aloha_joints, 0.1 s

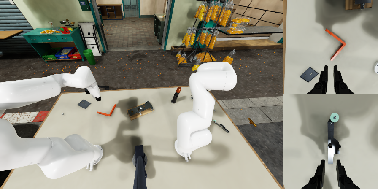R joints 8 29 -42 118 32 41 33, 505 -598 57, 5 0 -100, -100 -6 -5, 27. L joints 39 -21 -34 139 -14 59 -59, 430 311 198, 0 0 -100, -96 -28 0, 13. Camera -83 -6 805, 65 -5 -76, -8 -100 0
[0.679, -0.365, -0.586, 2.434, -0.238, 1.027, -1.035, 0.15, 0.146, 0.512, -0.729, 2.055, 0.555, 0.721, 0.573, 0.31]

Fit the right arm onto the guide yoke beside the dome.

[0.679, -0.365, -0.586, 2.434, -0.238, 1.028, -1.034, 0.15, 0.132, 0.537, -0.714, 2.046, 0.568, 0.716, 0.566, 0.31]
